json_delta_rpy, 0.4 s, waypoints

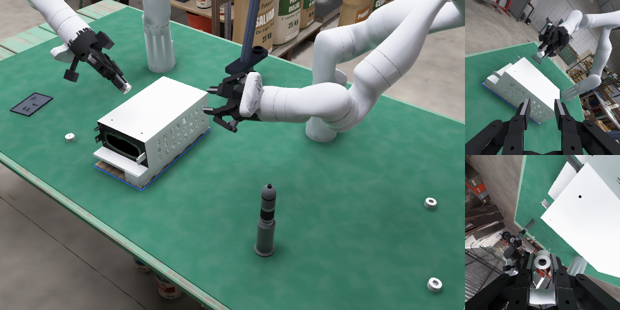R 476 -42 242, 0 84 -54, -71 -38 -59, 24. L 410 203 251, 1 -95 -32, -70 -24 67, 38. Camera 1078 749 826, -61 -45 -65, -60 80 1

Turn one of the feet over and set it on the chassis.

{"right": {"position": {"x": 20.4, "y": -16.4, "z": -17.1}, "rotation": {"roll": -28.3, "pitch": -0.2, "yaw": 0.3}, "grip": 0.00}, "left": {"position": {"x": -41.8, "y": 98.2, "z": -18.6}, "rotation": {"roll": 13.5, "pitch": 0.3, "yaw": -0.5}}}
